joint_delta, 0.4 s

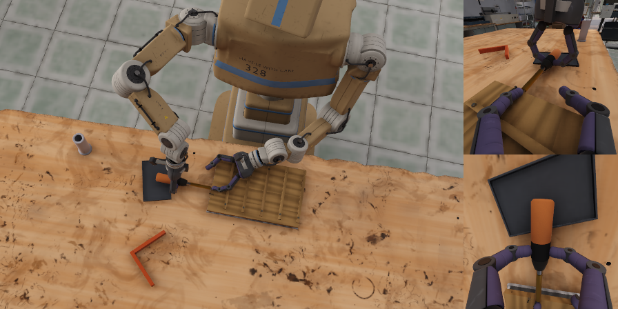R joints 112 31 -125 99 -60 4 -21, 449 -272 21, 14 -1 -99, -99 4 -14, 23, tips 0 -20 130, 0 19 130. L joints 20 -7 -37 90 -32 -33 103, 417 -155 33, 42 -84 -35, -90 -44 -1, 60, tips 0 39 146, 0 -38 147. Torso joints 388. Base. Camera 995 -35 1742, -37 -4 -93, -16 99 2

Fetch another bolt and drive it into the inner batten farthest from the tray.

R497487505496498501509485t500513493i500478486 L500500502495497501504499t500500500i500500500 B500500500
